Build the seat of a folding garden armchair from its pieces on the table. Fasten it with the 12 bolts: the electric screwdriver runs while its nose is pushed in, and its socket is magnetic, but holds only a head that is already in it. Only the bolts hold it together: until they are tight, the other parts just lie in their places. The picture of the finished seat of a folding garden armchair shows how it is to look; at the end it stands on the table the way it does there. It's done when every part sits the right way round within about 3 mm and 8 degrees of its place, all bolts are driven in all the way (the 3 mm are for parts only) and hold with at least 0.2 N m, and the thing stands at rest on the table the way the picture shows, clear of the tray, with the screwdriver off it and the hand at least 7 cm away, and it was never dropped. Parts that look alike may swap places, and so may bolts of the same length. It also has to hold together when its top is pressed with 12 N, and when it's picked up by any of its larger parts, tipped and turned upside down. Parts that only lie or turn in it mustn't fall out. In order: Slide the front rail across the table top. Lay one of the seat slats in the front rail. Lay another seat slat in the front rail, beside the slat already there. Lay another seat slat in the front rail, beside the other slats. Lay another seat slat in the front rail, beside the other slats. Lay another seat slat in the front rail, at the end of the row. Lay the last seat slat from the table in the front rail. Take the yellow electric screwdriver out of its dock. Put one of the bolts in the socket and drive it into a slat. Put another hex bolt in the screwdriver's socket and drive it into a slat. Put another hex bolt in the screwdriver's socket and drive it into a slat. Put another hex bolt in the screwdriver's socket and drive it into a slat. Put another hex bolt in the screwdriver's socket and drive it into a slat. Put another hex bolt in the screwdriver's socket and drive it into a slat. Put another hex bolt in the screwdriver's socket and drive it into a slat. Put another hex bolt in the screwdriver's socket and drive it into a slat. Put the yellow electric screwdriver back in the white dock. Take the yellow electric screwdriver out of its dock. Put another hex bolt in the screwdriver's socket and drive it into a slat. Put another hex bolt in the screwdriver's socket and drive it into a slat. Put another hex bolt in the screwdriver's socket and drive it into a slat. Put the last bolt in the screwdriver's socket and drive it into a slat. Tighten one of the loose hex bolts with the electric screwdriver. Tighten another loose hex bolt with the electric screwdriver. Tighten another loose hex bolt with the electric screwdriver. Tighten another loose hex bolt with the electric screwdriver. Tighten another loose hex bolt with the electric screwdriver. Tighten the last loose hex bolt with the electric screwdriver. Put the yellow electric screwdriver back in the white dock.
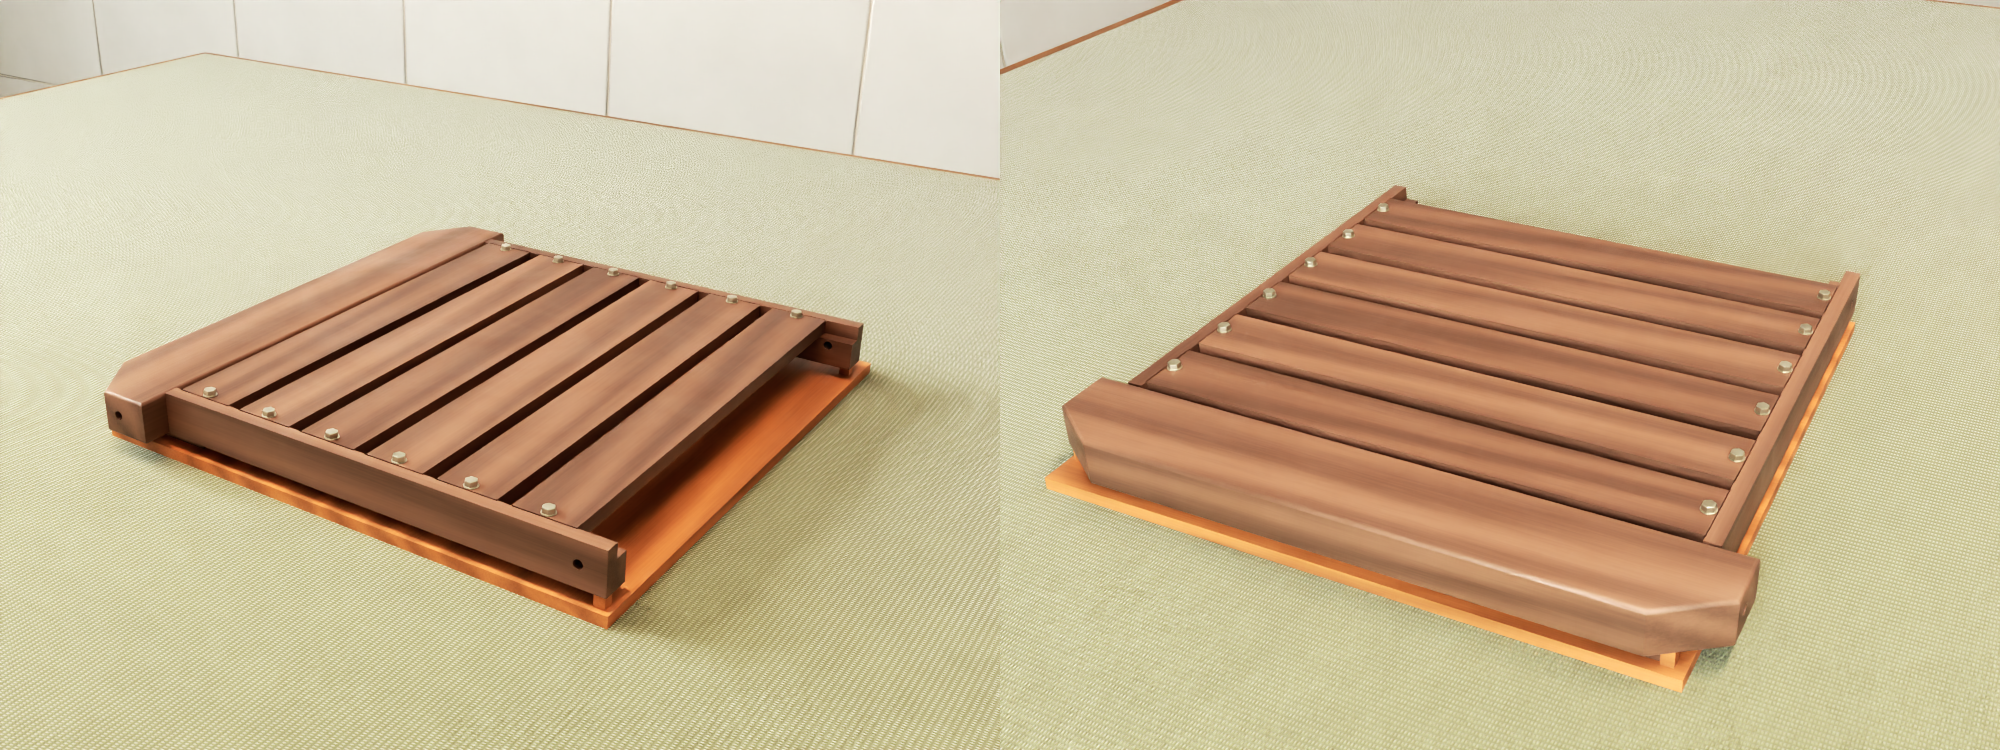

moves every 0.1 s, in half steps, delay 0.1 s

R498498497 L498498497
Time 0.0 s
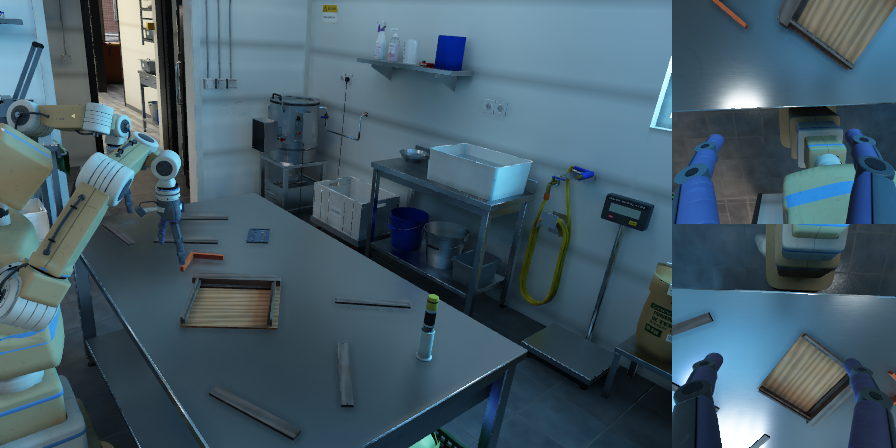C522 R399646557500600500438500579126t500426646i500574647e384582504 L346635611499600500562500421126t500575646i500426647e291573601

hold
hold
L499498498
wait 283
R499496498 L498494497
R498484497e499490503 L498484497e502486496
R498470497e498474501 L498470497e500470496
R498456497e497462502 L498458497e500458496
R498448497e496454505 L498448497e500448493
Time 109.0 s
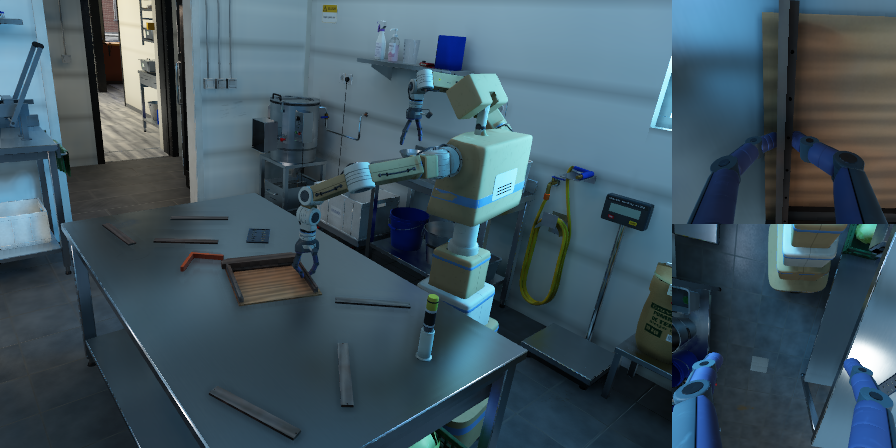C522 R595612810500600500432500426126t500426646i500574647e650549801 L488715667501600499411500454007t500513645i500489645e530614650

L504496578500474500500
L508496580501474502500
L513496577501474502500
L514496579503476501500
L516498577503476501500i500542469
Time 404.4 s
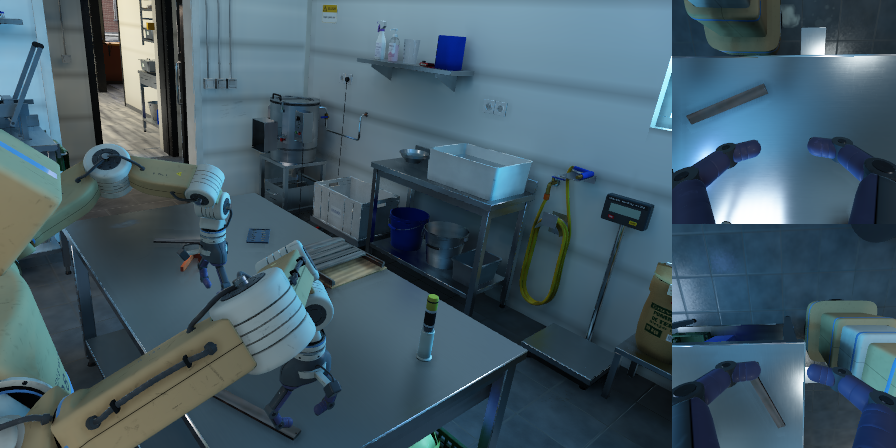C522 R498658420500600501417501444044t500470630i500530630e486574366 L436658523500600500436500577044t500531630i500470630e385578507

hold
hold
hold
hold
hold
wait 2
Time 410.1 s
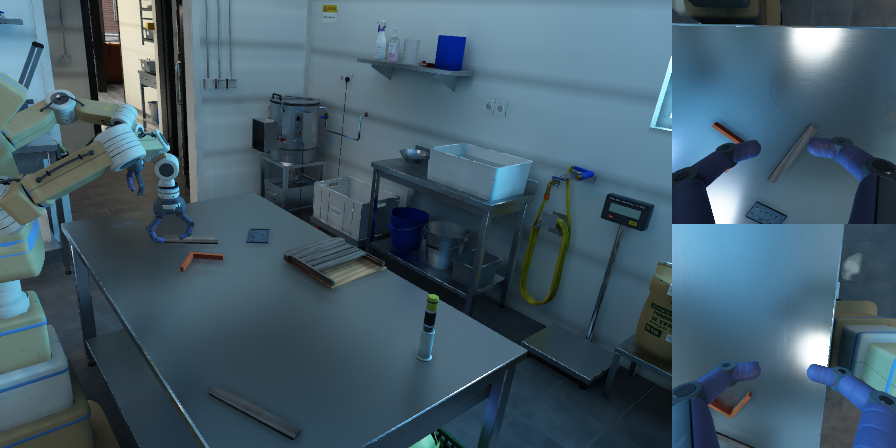C522 R387659596500600501418501442044t500470630i500530630e376574542 L322658697500600500434500575044t500531630i500470630e271578680

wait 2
B499502496
B496505488
B493509480
B490512471
B487516463
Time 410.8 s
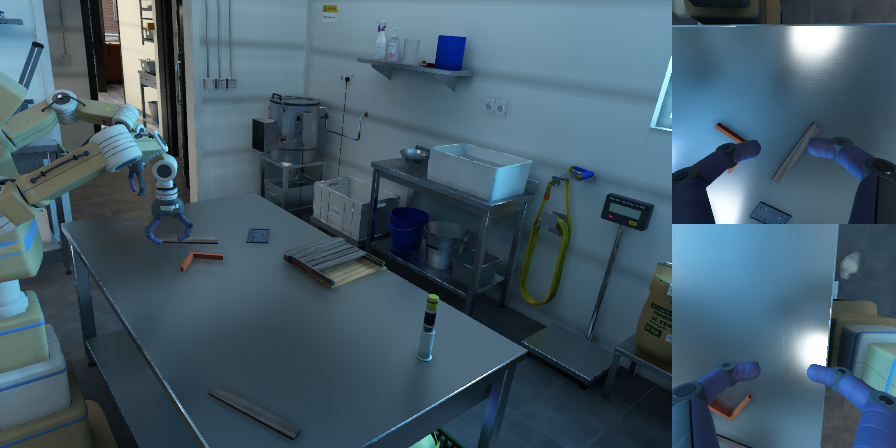C522 R386659592500600501416501445044t500470630i500530630e373574539 L324658696499600500437500577044t500531630i500470630e272578681

B484520455
B482523447
B481525442
B478529435
B476531430
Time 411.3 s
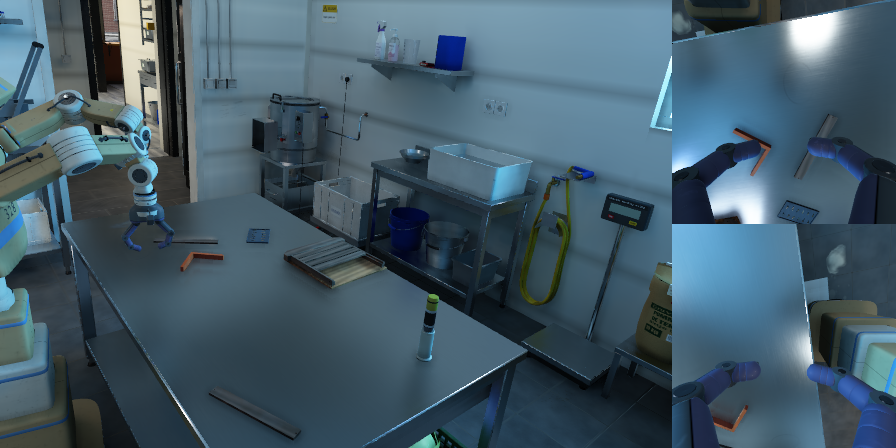C522 R375658576500600501408501460044t500470630i500530630e354574526 L332658689499600500451500587044t500531630i500470630e279578682

B475533425
B474535422
B473537418
B472538415
B472538414
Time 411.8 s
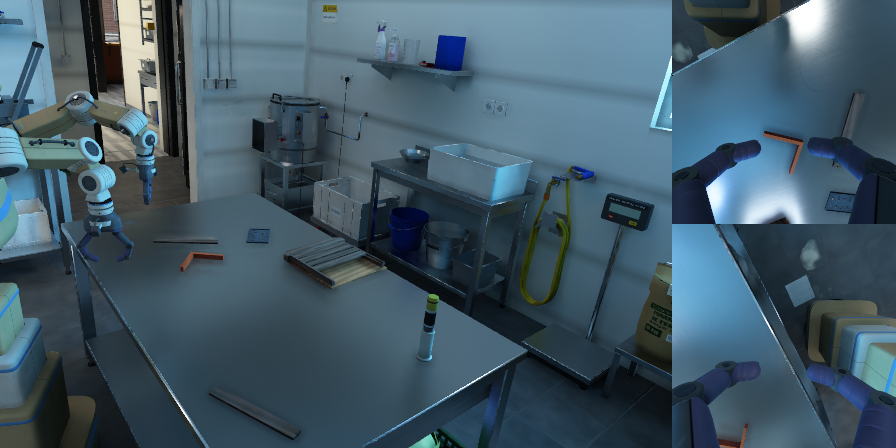C522 R353659554501600501401501487044t500470630i500530630e318574512 L342658674499600500476500597044t500531630i500470630e289578683

B472538415
B472538415
B473537417
B474536419
B475535422
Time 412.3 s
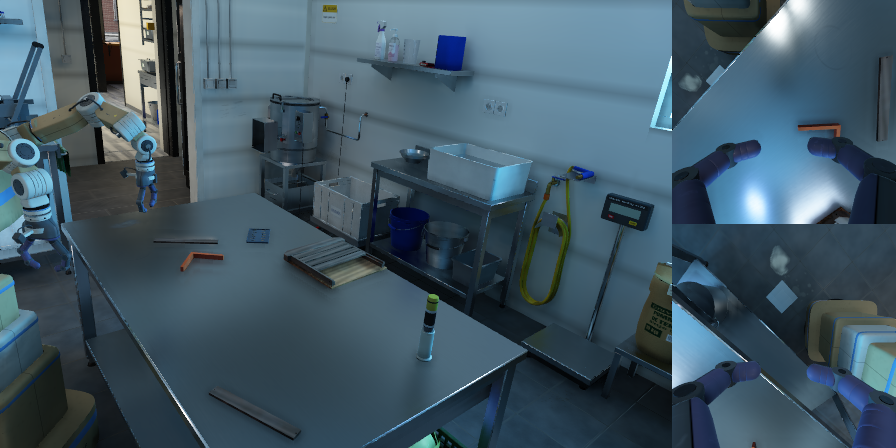C522 R321658538501600501402501518044t500470630i500530630e275574509 L348658656499600500507500600044t500531630i500470630e300578680

B475534425
B476532429
B479528437
B480526441
B483522449
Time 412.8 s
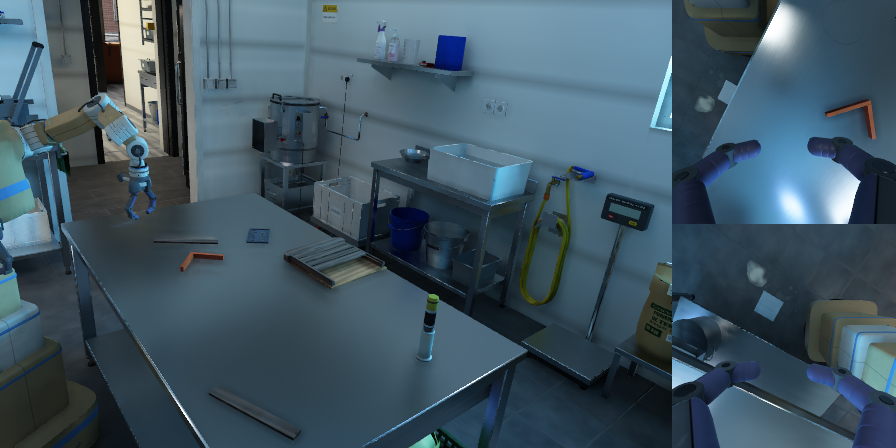C522 R292658533501600500410501543044t500470630i500530630e240574516 L349658639500600500533500594044t500531630i500470630e309578675

B485519456
B488515464
B490512472
B493508481
B496505490
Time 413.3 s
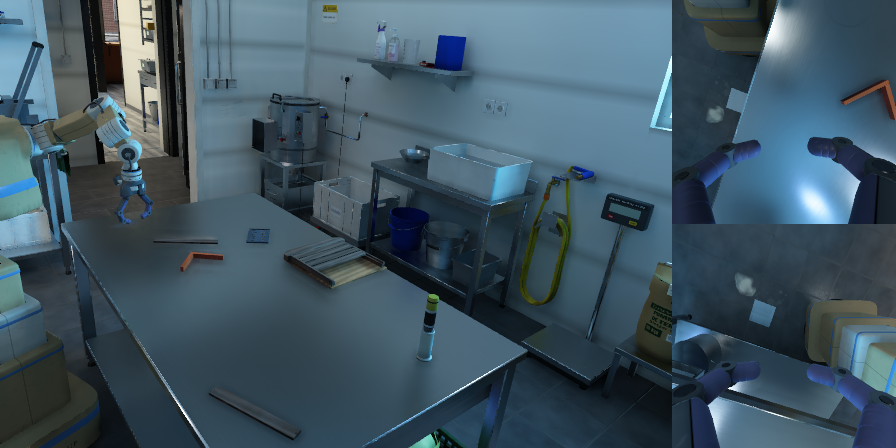C522 R276658533501600500417501556044t500470630i500530630e221574525 L347659630500600500546500589044t500531630i500470630e313578671

hold
hold
hold
hold
hold
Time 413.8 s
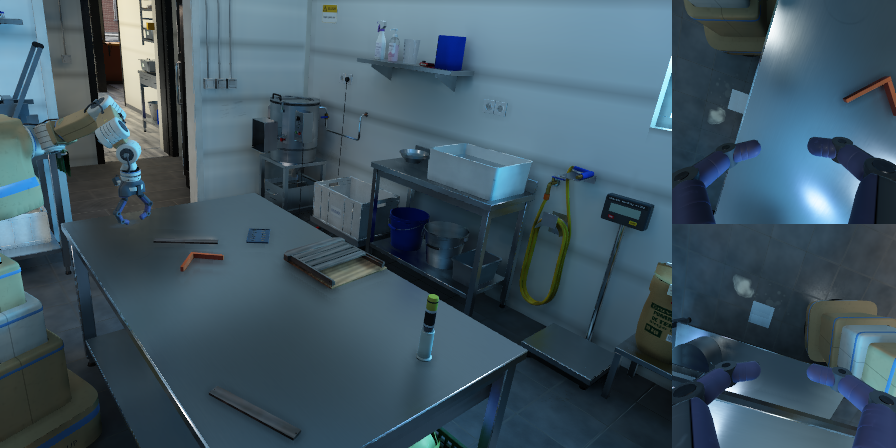C522 R273659533501600500418501558044t500470630i500530630e219574526 L347659629500600500549500587044t500531630i500470630e313578671

hold
hold
hold
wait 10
L496502509500498500500
L500512531500496500500
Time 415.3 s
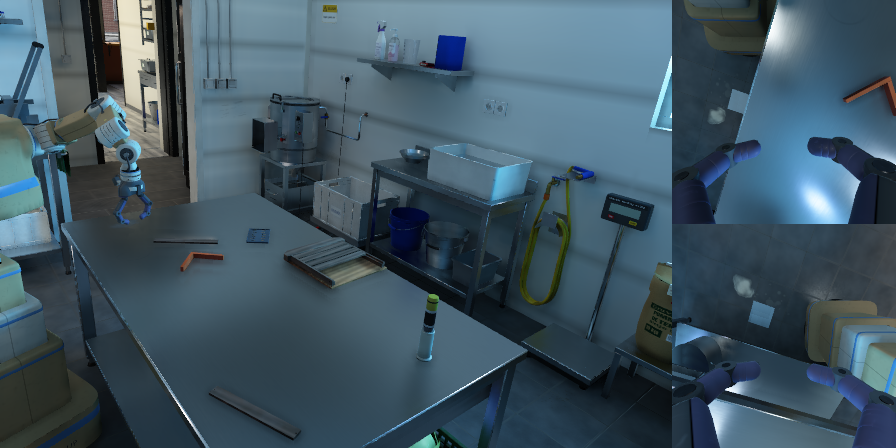C522 R273659533501600500418501558044t500470630i500530630e219574526 L347659629500600500549500587044t500531630i500470630e313578671

L503524557500492500500
L506534584500486500500
L508542602500484500500
L508542606500484500500
L507540607500482500500
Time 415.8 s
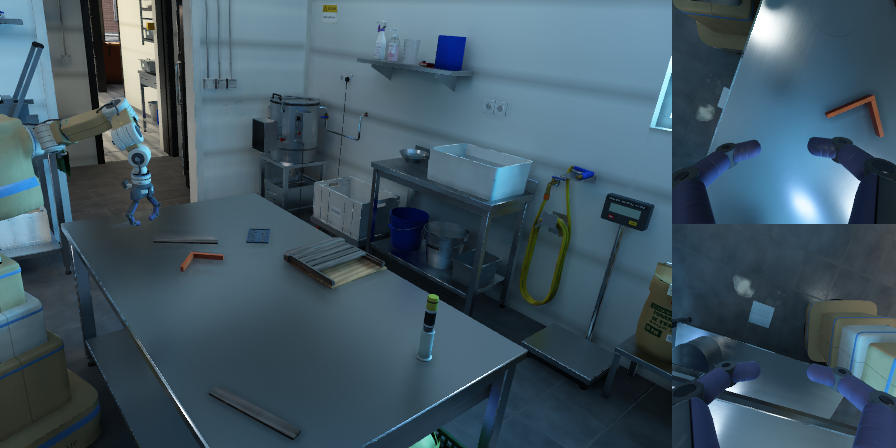C522 R273658533501600500418501558044t500470630i500530630e219574526 L349667647500600500539500592044t500531630i500470630e318582687

L508540606500482500500
L508544606500484500500e497526573
L505544601502484499500
L504544604502482499500
L505540601500484500500
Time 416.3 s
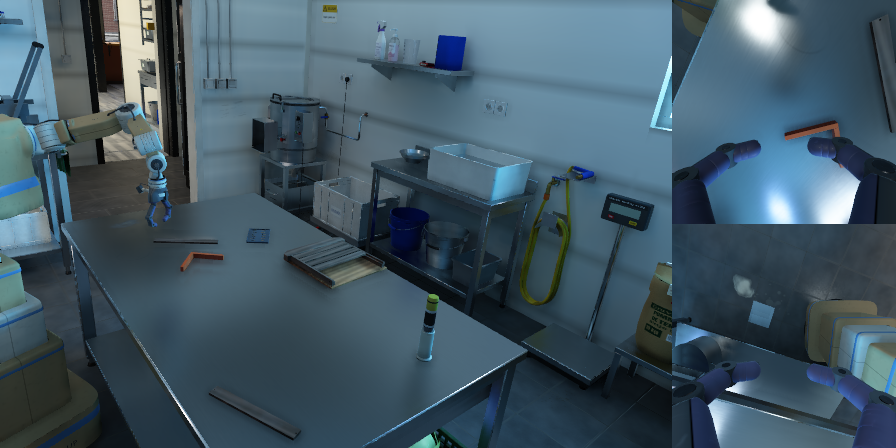C522 R273658533501600500418501558044t500470630i500530630e219574526 L352679675500600500525500597044t500531630i500470630e318589710

L505538601500484500500
L503540605502482499500
L501542602502482499500e482542550
L502544603502482499500
L503542602502484499500e482542535
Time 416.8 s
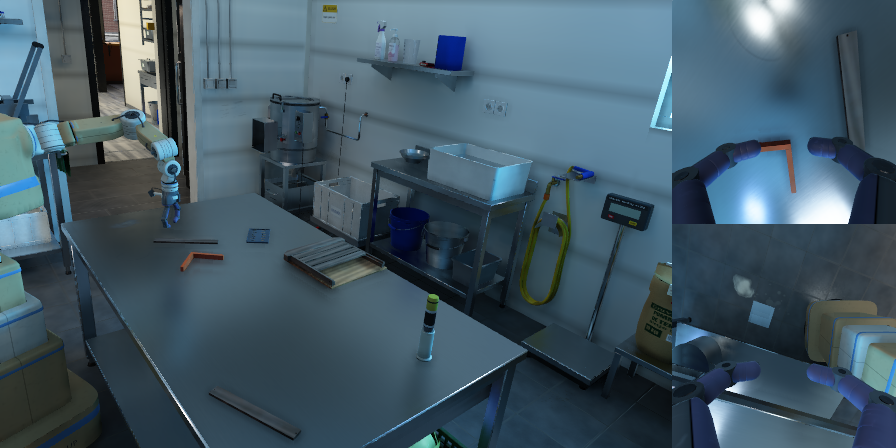C522 R273658533501600500418501558044t500470630i500530630e219574526 L354690699499600500511500599044t500531630i500470630e313598727

L507540600502484499500
L510542601500482500500
L511546595500484500500e498536504
Re507500503 L508554580502488499500
L503560557502490499500e509544485
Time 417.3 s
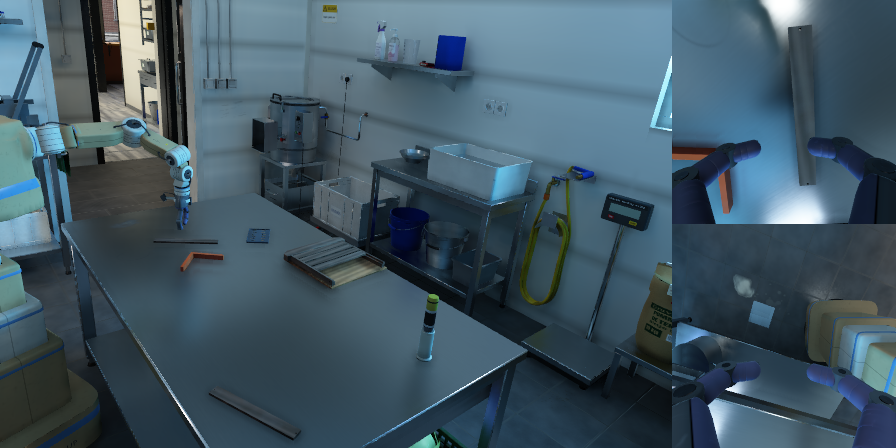C522 R273659533501600500418501558044t500470630i500530630e219575526 L357704728498600499495501600044t500531630i500470630e309608733

L501554528
L494554513
L498536501501500497500
L497518499
hold
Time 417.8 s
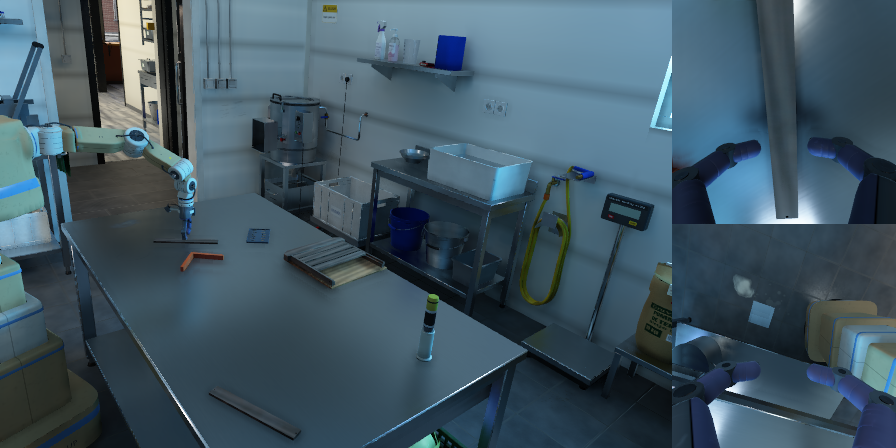C522 R273658533501600500418501558044t500470630i500530630e219575526 L358717734499600500491500600044t500531630i500470630e311617730

hold
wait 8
L496496498
L498502497
L501508497t500498500i500502501
L499514498t500496499i500503499
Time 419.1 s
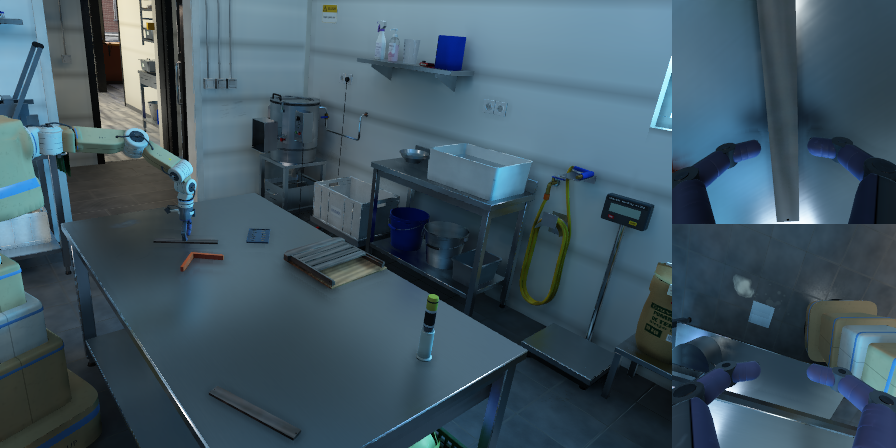C522 R273658533501600500418501558044t500470630i500530630e219575526 L358718734499600500491500600044t500531630i500470630e311617730

L496518498t500494498i500507498
L494516499t500491497i500511496
L496510500t500489496i500515494
L497508499
L497506499t500504502i500495503
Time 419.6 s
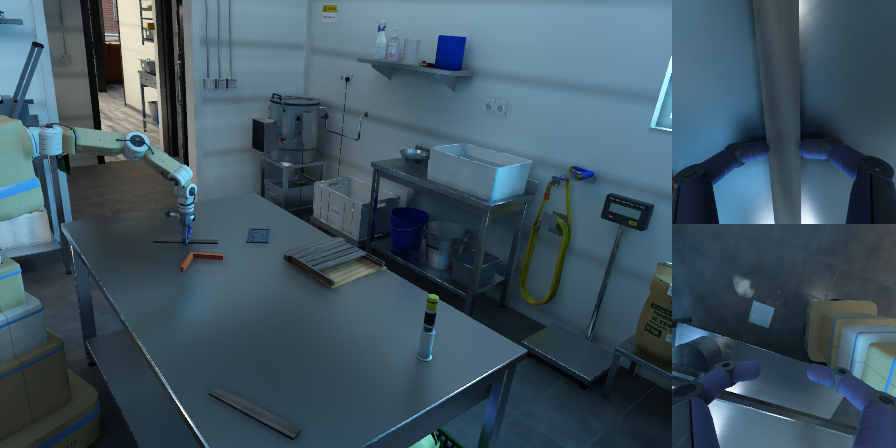C522 R273658533501600500418501558044t500470630i500530630e219575526 L358723734499600500491500600027t500522628i500479627e312620728

Lt500505503i500497504
Lt500500501i500504501
Lt500495499i500511497
Lt500492498i500514495
hold
Lt500491498i500514495
hold
hold
Li500515495
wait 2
Li500515494
hold
L496500498
L496494498
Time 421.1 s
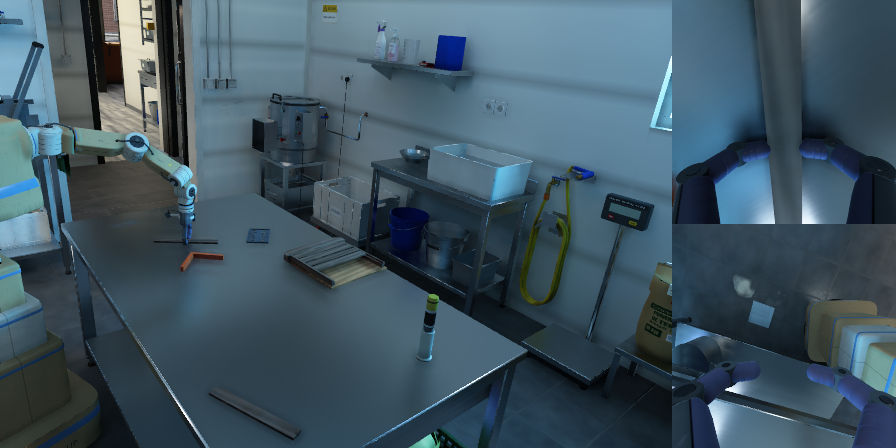C522 R273658533501600500418501558044t500470630i500530630e219575526 L358723734499600500491500600026t500522628i500480628e313621727

L494488499
L494484499
L494476499
L496466498
L494456499t500490496
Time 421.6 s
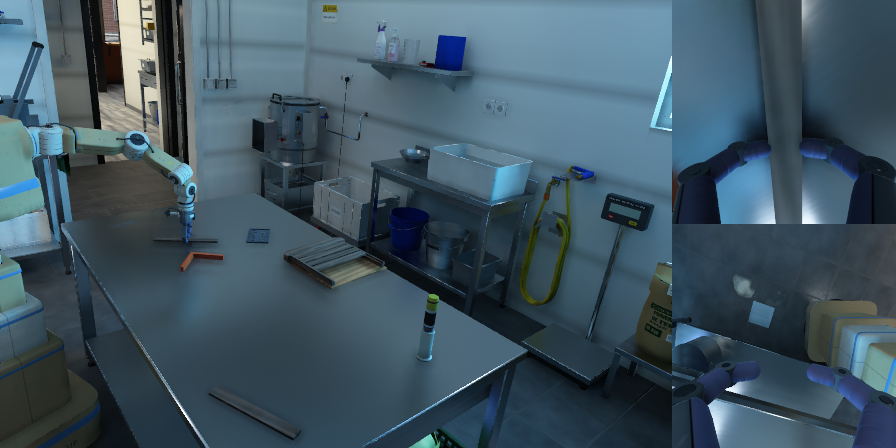C522 R273658534501600500418501558044t500470630i500530630e219575526 L358721734499600500491500600026t500523629i500480629e312619729

L496448500
L498440501
L499438498
L499440498
L496444498
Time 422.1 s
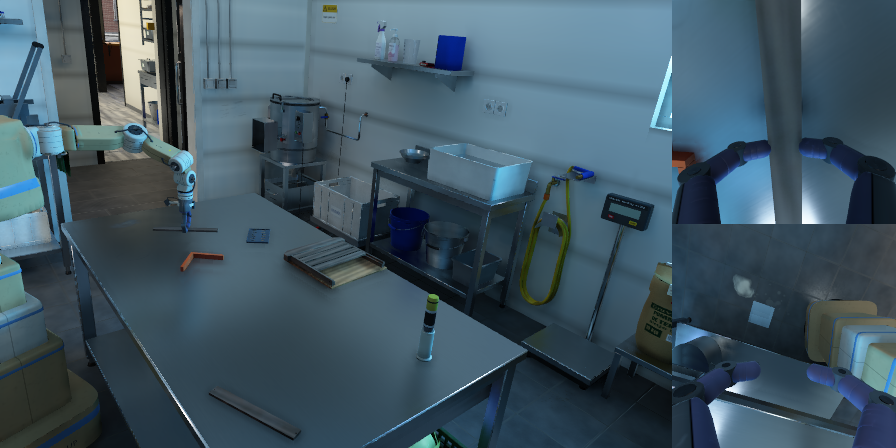C522 R273658533501600500418501558044t500470630i500530630e219575526 L358708734500600500491500600025t500522629i500480629e309613733

L497454499
L497468499
L497482499
hold
hold
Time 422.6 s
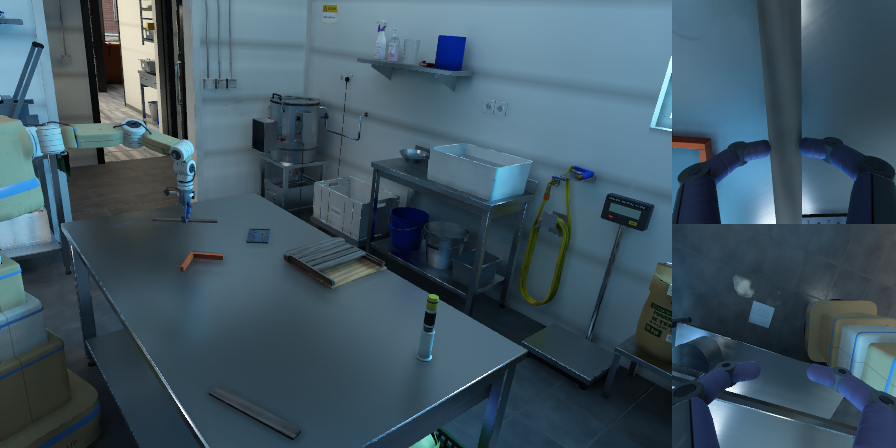C522 R273658533501600500418501558044t500470630i500530630e219575526 L358698734499600500491500600025t500522630i500480629e308609735

hold
hold
hold
hold
hold
hold
hold
hold
hold
hold
hold
hold
hold
hold
hold
hold
hold
hold
hold
hold
hold
hold
hold
hold
Lt500491495
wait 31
Lt500490494
hold
hold
hold
hold
B503497505
B510492513
B517487522
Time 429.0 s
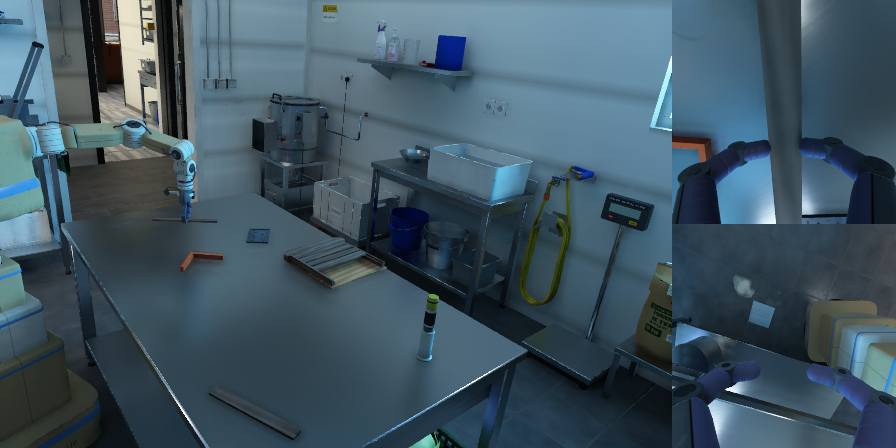C522 R274658534501600500418501557044t500470630i500530630e220575526 L358699734499600500491500600025t500522630i500480629e308609734

B524482531
B530478539
B536474547
B540471552
L496496500 B545468557
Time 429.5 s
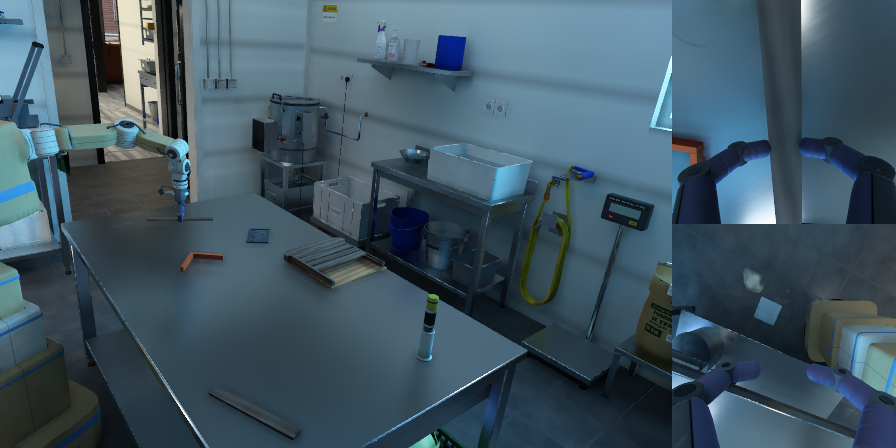C522 R292659527501600500412501547044t500470630i500530630e239575513 L351698736499600500479500598025t500522630i500480629e302609730

B547467560
B547467560
B546467559
B545467558
B542469555
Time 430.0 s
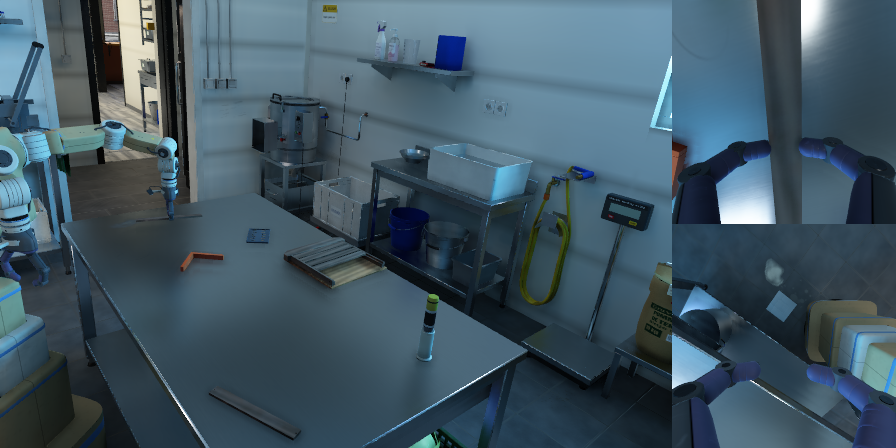C522 R325659521501600501404501527044t500470630i500530630e276575496 L339698738499600500459500591025t500522630i500480629e292609722

B539472550
B533476542
B527480535
B520485526
B513490517
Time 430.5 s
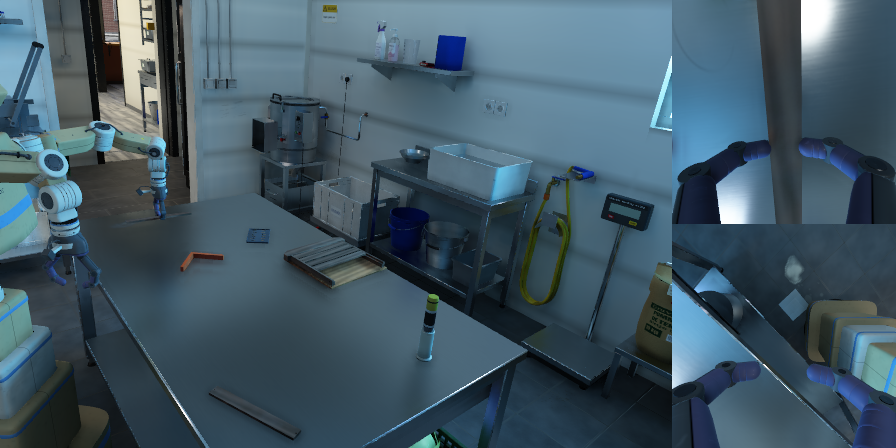C522 R352659521501600501401501510044t500470630i500530630e308575488 L329698737499600500444500583025t500522630i500480629e285609714

B506495509
B503495506
B505489511
B509480520
B514472529
